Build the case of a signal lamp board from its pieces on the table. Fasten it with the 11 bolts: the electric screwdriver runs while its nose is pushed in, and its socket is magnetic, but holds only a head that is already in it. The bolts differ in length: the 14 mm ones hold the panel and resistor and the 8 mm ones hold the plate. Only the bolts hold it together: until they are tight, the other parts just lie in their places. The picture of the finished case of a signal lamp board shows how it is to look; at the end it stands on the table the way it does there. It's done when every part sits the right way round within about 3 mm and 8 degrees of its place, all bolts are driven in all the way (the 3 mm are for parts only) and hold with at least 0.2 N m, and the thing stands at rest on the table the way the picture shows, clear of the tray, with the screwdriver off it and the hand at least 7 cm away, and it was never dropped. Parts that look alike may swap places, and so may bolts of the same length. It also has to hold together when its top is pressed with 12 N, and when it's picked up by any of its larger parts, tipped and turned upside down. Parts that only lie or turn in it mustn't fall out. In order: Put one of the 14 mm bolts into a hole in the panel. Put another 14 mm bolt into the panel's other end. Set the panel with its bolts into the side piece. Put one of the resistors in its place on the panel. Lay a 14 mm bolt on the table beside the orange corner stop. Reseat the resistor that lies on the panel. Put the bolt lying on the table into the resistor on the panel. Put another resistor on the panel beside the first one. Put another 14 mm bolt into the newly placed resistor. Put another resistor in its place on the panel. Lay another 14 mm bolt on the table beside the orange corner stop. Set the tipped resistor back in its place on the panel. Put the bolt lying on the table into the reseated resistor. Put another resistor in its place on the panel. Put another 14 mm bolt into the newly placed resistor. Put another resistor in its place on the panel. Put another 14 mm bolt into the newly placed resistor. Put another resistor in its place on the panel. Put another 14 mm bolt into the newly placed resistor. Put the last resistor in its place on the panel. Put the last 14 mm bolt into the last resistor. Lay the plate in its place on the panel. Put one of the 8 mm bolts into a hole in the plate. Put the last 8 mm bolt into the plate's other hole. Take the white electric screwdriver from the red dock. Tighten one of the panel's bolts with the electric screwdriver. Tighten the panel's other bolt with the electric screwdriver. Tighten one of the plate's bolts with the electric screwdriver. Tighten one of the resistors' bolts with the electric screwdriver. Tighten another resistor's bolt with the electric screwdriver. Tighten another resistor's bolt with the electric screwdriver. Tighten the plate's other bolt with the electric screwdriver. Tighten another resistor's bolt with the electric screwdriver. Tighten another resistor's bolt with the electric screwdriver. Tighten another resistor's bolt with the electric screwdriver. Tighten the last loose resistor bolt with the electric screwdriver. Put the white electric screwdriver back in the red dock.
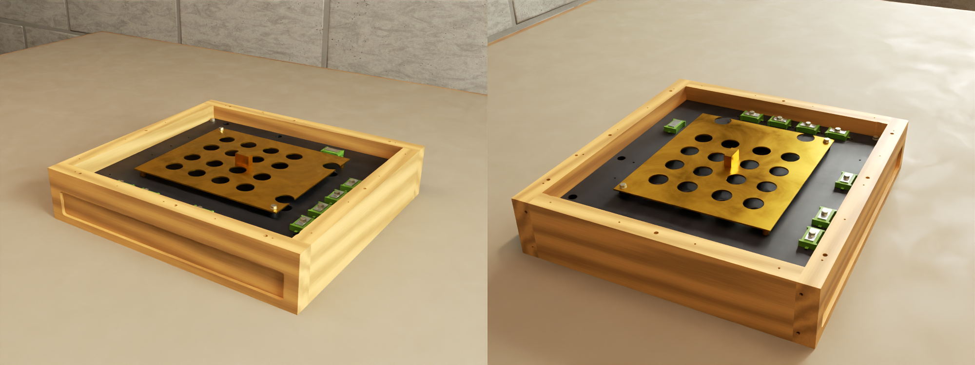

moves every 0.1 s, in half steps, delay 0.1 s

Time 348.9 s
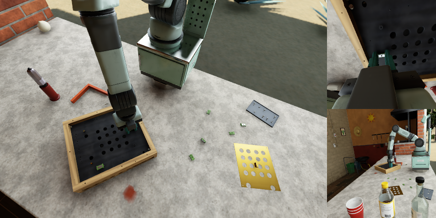C557 R476650317499600500410500455022e471516347

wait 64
R500500500500500500514
R500500500500500500508
hold
hold
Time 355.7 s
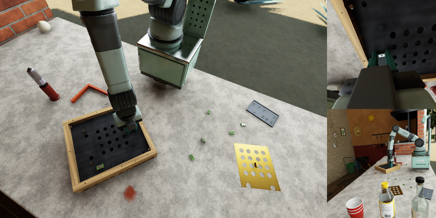C557 R476650317499600500410500455032e471516347

hold
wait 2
R500492500
R500482500
R500474500
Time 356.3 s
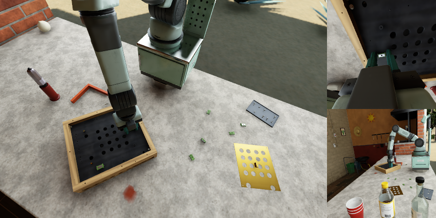C557 R476649317499600500410500455030e471515347

R500472500500498500506
R500480500499496499500
R500490500499492499500
R501496501499494499496
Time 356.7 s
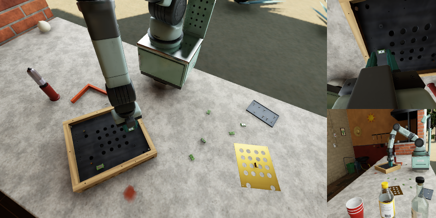C557 R476644317499600500411499454036e470511351

hold
hold
hold
hold
